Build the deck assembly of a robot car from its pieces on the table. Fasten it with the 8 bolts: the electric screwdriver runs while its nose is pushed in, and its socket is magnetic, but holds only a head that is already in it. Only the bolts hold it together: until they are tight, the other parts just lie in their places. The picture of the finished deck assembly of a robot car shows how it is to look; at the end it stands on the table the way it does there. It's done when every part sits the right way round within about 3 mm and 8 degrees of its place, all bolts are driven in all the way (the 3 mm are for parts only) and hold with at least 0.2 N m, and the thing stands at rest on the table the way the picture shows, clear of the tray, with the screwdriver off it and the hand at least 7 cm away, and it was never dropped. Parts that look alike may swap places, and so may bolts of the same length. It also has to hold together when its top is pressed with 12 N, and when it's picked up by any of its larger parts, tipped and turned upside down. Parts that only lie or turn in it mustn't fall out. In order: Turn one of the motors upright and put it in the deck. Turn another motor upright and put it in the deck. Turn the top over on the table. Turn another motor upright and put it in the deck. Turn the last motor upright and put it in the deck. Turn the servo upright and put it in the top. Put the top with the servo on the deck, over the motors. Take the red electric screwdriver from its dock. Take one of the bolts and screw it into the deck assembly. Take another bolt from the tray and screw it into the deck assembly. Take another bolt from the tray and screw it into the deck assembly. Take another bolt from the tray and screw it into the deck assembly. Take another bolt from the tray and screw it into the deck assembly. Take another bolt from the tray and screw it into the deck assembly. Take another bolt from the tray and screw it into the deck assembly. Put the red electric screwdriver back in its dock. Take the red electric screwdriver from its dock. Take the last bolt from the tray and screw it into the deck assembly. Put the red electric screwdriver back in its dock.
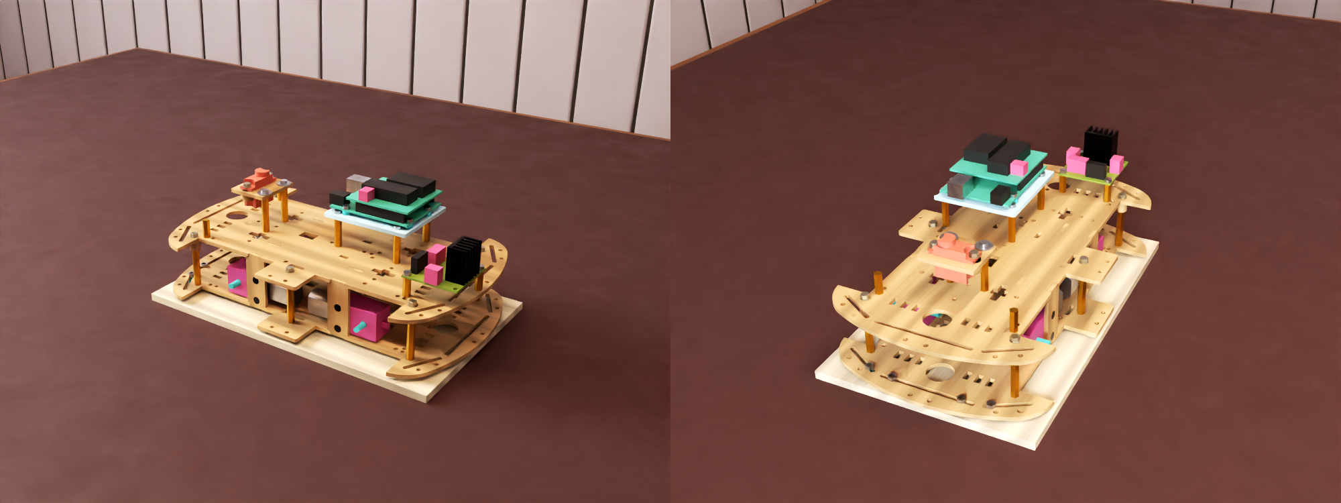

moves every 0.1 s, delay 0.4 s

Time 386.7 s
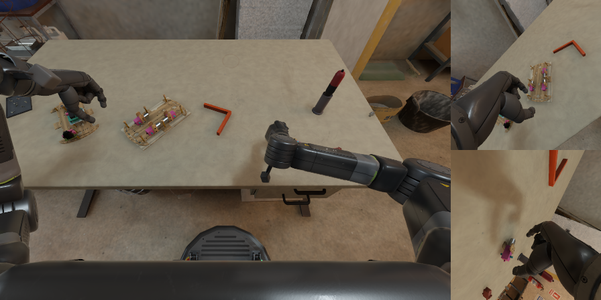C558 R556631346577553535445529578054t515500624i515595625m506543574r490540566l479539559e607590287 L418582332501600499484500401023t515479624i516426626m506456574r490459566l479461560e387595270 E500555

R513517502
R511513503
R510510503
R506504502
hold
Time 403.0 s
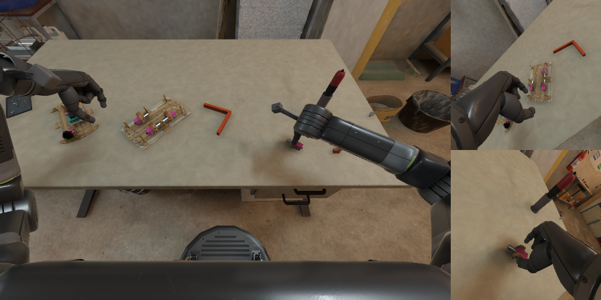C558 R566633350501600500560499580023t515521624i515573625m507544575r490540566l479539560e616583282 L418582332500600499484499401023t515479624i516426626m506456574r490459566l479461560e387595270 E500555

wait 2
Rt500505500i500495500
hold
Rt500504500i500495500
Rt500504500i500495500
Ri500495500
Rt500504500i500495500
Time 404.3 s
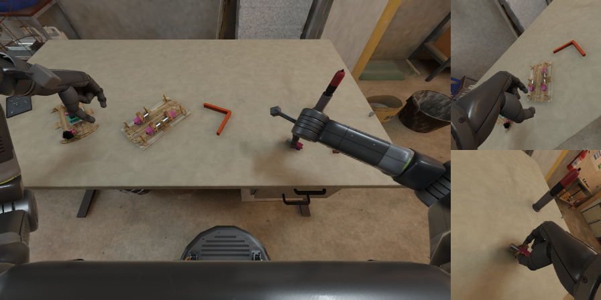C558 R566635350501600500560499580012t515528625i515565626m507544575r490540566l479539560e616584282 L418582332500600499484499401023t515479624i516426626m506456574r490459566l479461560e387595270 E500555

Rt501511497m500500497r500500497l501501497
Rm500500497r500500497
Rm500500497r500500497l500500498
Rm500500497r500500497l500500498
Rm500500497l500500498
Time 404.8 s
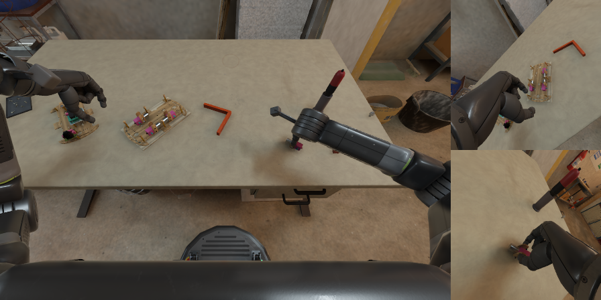C558 R566636350501600500560499580010t515528624i516563625m507544571r491540563l479539557e616584282 L418582332500600499484499401023t515479624i516426626m506456574r490459566l479461560e387595270 E500555

Rm500500497r499501497l500501498
Rm500500497l500501498
hold
Rm500501498r500501499l500501499
Rr500502499
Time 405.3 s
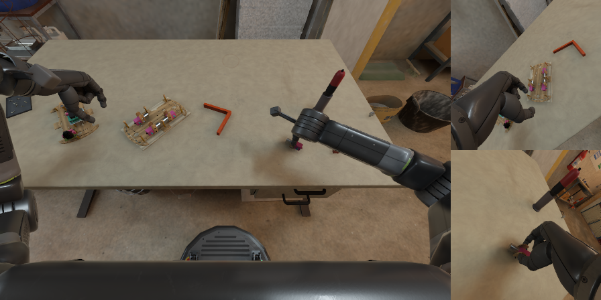C558 R566636350501600500560499580010t515528624i516563625m507544566r491540559l479540553e616584282 L418582332500600499484499401023t515479624i516426626m506456574r490459566l479461560e387595270 E500555

hold
hold
hold
hold
Ri501490497
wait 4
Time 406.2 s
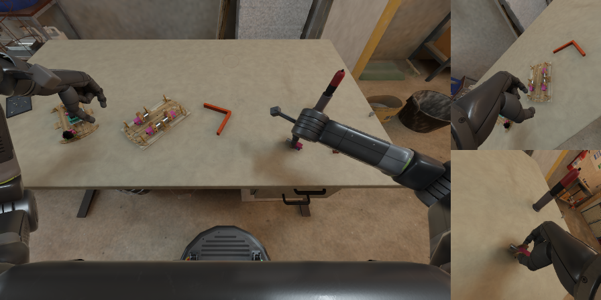C558 R566636350501600500560499580011t515528624i516563625m507545563r490543556l478542551e616584282 L418582332500600499484499401023t515479624i516426626m506456574r490459566l479461560e387595270 E500555

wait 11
Rt502511497
hold
hold
hold
Rt500511497
hold
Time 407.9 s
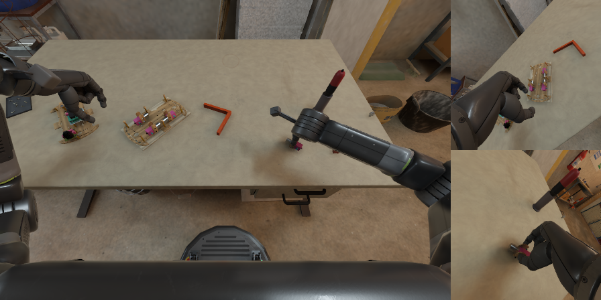C558 R566636350501600500560499580011t516529624i515563625m507545563r490543556l478542551e616584282 L418582332500600499484499401023t515479624i516426626m506456574r490459566l479461560e387595270 E500555

hold
hold
hold
hold
hold
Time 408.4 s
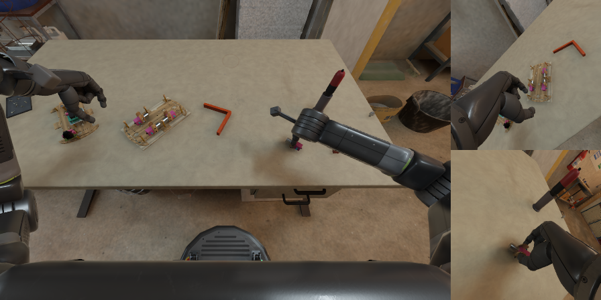C558 R566636350501600500560499580011t516529624i515564625m507545563r490543556l478542551e616584282 L418582332500600499484499401023t515479624i516426626m506456574r490459566l479461560e387595270 E500555

hold
R500497499
R500489499
R500480499
R500471499
R500468498
R501471499e503488505
R501480500
R500489500
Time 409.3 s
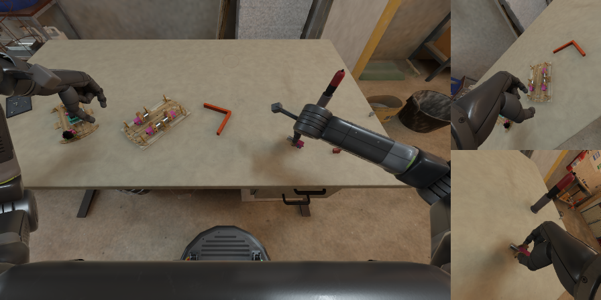C558 R566630350501600500560499580011t516529624i515564625m507545563r490543556l478542551e616583282 L418582332500600499484499401023t515479624i516426626m506456574r490459566l479461560e387595270 E500555

hold
hold
hold
hold
hold
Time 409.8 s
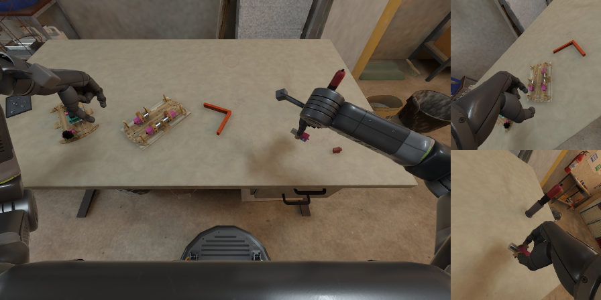C558 R566620349501600500560499580011t516529624i515564625m507545563r490543556l478542551e617578284 L418582332500600499484499401023t515479624i516426626m506456574r490459566l479461560e387595270 E500555

B501502500
B503508500
B505517500
B508527500
B512535500
B514543501
B516550501
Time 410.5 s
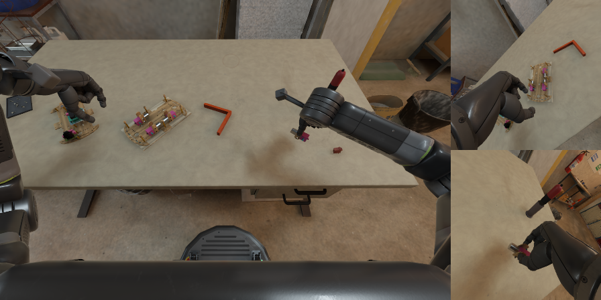C558 R566620350500600500560500580011t516529624i515564625m507545563r490543556l478542551e616578284 L418581332500600500484500401023t515479624i516426626m506456574r490459566l479461560e385595271 E500555

R500499500 B518555500
B520558500
B520561500
B521564500
B521565501
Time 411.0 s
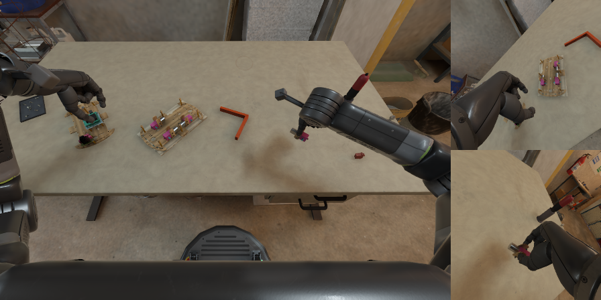C558 R566620349500600500560499580011t516529624i515564625m507545563r490543556l478542551e616578284 L417582332500600499484499401023t515479624i516426626m506456574r490459566l479461560e386595270 E500555

B521563501
B520562500
B519559500
B518554501
B516548501
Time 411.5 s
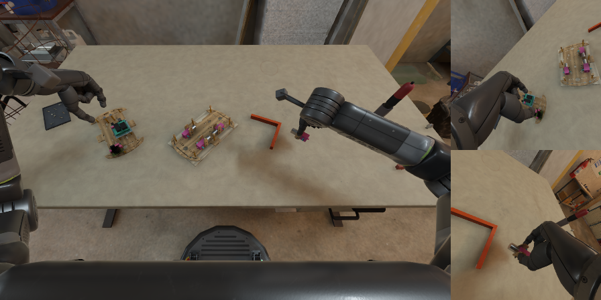C558 R566620349501600500560499580011t516529624i515564625m507545563r490543556l478542551e617578284 L418582332500600499484499401023t515479624i516426626m506456574r490459566l479461560e387595270 E500555

B513540500
B511534500
B508525500
B505516500
hold
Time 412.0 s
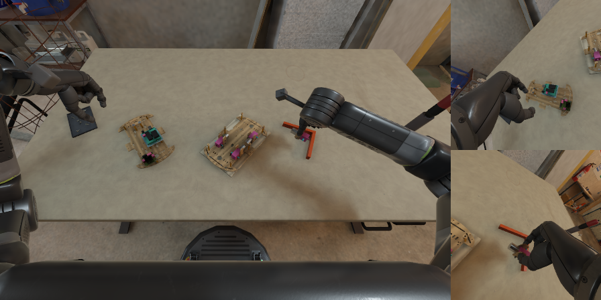C558 R567620349501600500560499580011t516529624i515564625m507545563r490543556l478542551e618578283 L418582332501600499484499401023t515479624i516426626m506456574r490459566l479461560e388595270 E500555

hold
hold
hold
hold
hold
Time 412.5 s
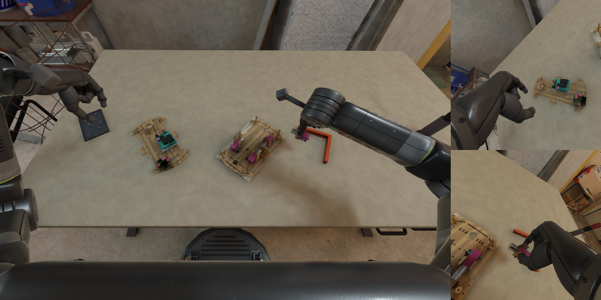C558 R567620349501600500560499580011t516529624i515564625m507545563r490543556l478542551e619578283 L419582331501600499484499401023t515479624i516426626m506456574r490459566l479461560e388595270 E500555

hold
hold
hold
hold
hold
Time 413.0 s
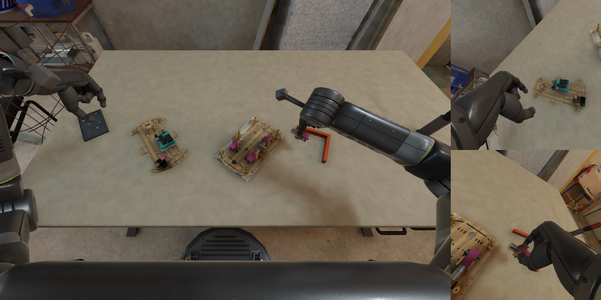C558 R566620349501600500560499580011t516529624i515564625m507545563r490543556l478542551e617578284 L418582332501600499484499401023t515479624i516426626m506456574r490459566l479461560e387595270 E500555

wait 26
R499497500
R491487502
R483478504500498500500
R476479507500489500500
R473487508500480500500
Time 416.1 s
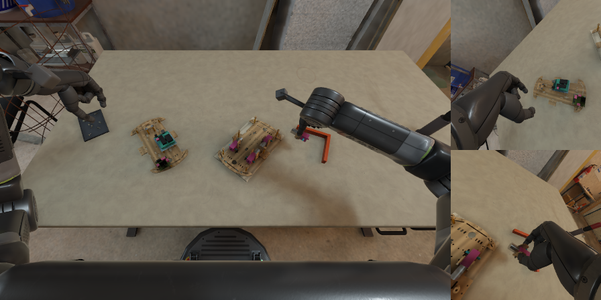C558 R566620349501600500560499580011t516529624i515564625m507545563r490543556l478542551e617578284 L418582332500600499484499401023t515479624i516426626m506456574r490459566l479461560e386595270 E500555

R470494508500474500500
R469498508500472500500
R469499509500473500500
R469499509500473501500e495496507
R468497509501473501500
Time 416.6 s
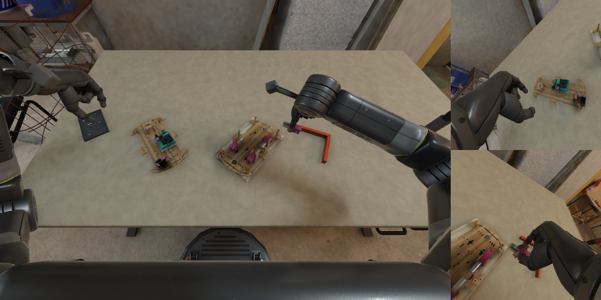C558 R556613352501600500544500590011t516529624i515564625m507545563r490543556l478542551e614577289 L418582332500600499484499401023t515479624i516426626m506456574r490459566l479461560e387595270 E500555

R468497509501472501500
R468499509500472500500
R470501508500472500500
R473504508500473501500
R477508507501473501500
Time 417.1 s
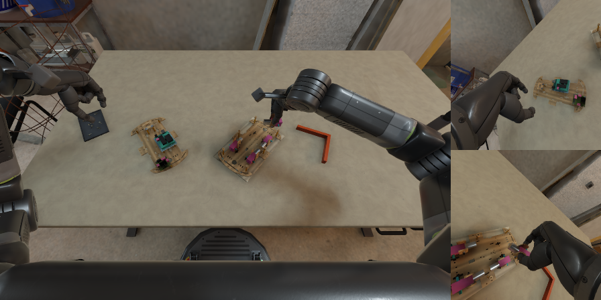C558 R539612357501600500496500600011t516529624i515564625m507545563r490543556l478542551e610576293 L418582332500600499484499401023t515479624i516426626m506456574r490459566l479461560e387595270 E500555

R483513505501473501500
R488518503500473501500
R494522502500476501500e498502500
R498522501500479501500
R500514500501487500500
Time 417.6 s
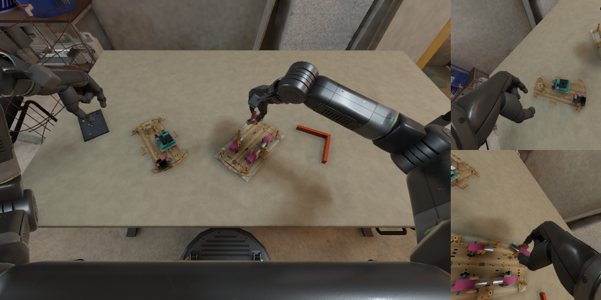C558 R525615361501600501450500586011t516529624i515564625m507545563r490543556l478542551e605576298 L418582332500600499484499401023t515479624i516426626m506456574r490459566l479461560e387595270 E500555

hold
hold
hold
hold
hold
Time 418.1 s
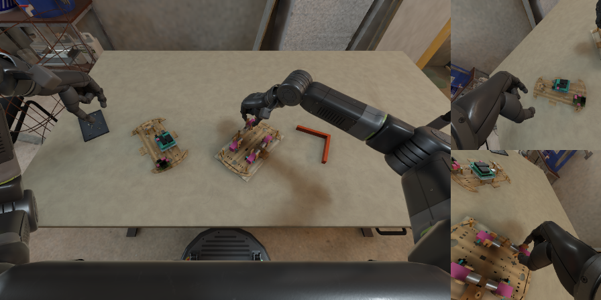C558 R522625362500600501424500565011t516529624i515564625m507545563r490543556l478542551e603578298 L418582332501600499484499401023t515479624i516426626m506456574r490459566l479461560e387595270 E500555

hold
hold
hold
hold
hold
hold
Rt500511497
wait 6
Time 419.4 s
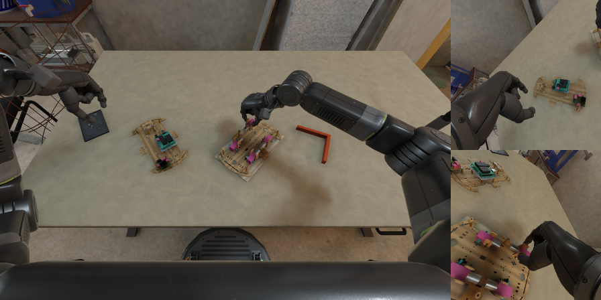C558 R522625362500600501424499565011t515529624i515564625m507545563r490543556l478542551e603578298 L418582332501600499484499401023t515479624i516426626m506456574r490459566l479461560e387595270 E500555

hold
hold
hold
hold
hold
hold
hold
hold
hold
hold
hold
hold
hold
hold
Rt501511497
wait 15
Rt502511497
hold
hold
hold
hold
Rt500511497
hold
hold
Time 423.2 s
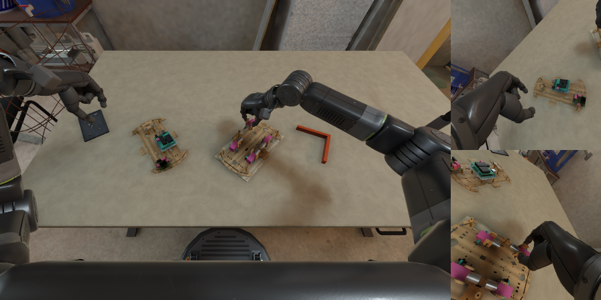C558 R522625362500600501424499565011t516529624i515564625m507545563r490543556l478542551e603578298 L418582332501600499484499401023t515479624i516426626m506456574r490459566l479461560e387595270 E500555

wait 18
R500502498501500498500
R496511497503499491500
R493518497506499485500
R494517498505500488500
R498511499503500494500
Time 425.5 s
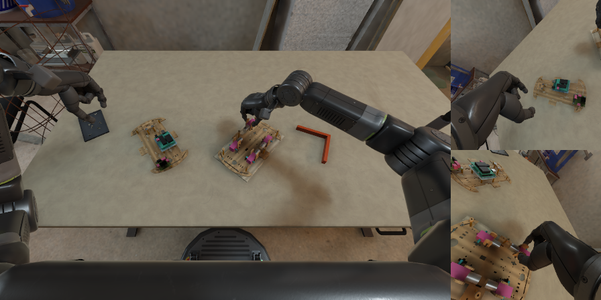C558 R522625362500600501424499565011t516529624i515564625m507545563r490543556l478542551e603578298 L418582332501600499484499401023t515479624i516426626m506456574r490459566l479461560e387595270 E500555

R501505499501500498500
hold
hold
R500499499
hold
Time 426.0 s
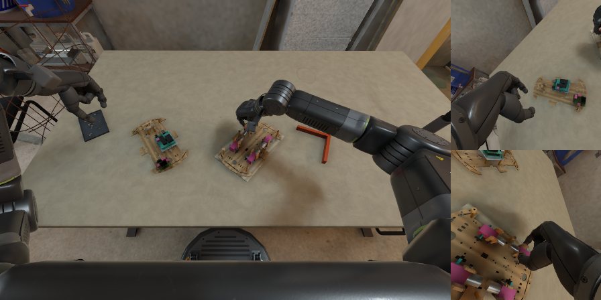C558 R521632361516598508424508564011t516529624i515564625m507545563r490543556l478542551e599580301 L418582332501600499484499401023t515479624i516426626m506456574r490459566l479461560e387595270 E500555

hold
R501499499
hold
R501500499
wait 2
R500499498
R500500498
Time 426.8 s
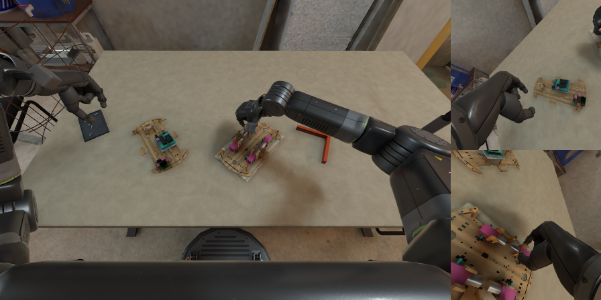C558 R520633361517598508424508564011t516529624i515564625m507545563r490543556l478542551e598580301 L418582332501600499484499401023t515479624i516426626m506456574r490459566l479461560e387595270 E500555

R500500497
hold
R500500497
R500499497
R501499497
